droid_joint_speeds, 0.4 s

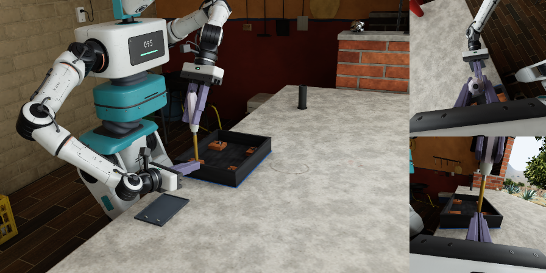R joints 45 66 -85 84 -1 57 -129, 433 -192 79, 21 97 -15, 98 -21 0, 2. L joints 113 -7 -110 70 -44 57 141, 432 -194 234, -9 -42 -90, -98 21 0, 28. Torso joints 339. Base. Camera 1050 -1151 637, -48 80 -38, 87 49 -5

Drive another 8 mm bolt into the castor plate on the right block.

[0.00, 0.00, 0.00, 0.00, 0.00, 0.00, 0.00, 1.00, -0.02, 0.00, -0.01, 0.00, -0.01, -0.02, 0.00, 1.00, 0.000, 0.000, 0.000, 0.000]
